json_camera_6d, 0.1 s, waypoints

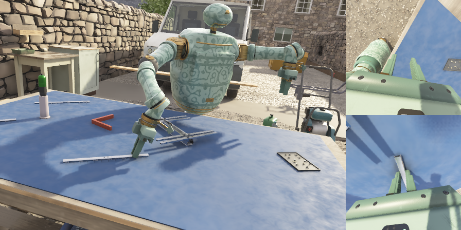R -140 142 949, -41 90 18, 31 32 -89, 14. L 586 -123 1346, -9 95 31, 3 31 -95, 38. Base. Camera 457, 9 -95 -31
{"right": {"position": [-0.140, 0.142, 0.949], "rotation": [0.860, 0.308, 0.408, 0.309, 0.323, -0.894], "gripper": 0.014}, "left": {"position": [0.586, -0.123, 1.346], "rotation": [0.995, 0.079, 0.054, 0.026, 0.313, -0.949], "gripper": 0.038}, "base": [0.000, 0.000, 0.000]}

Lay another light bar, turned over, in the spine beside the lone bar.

{"right": {"position": [-0.139, 0.138, 0.948], "rotation": [0.858, 0.300, 0.417, 0.320, 0.323, -0.891], "gripper": 0.000}, "left": {"position": [0.586, -0.123, 1.344], "rotation": [0.995, 0.079, 0.054, 0.026, 0.313, -0.949], "gripper": 0.038}, "base": [0.000, 0.000, 0.000]}
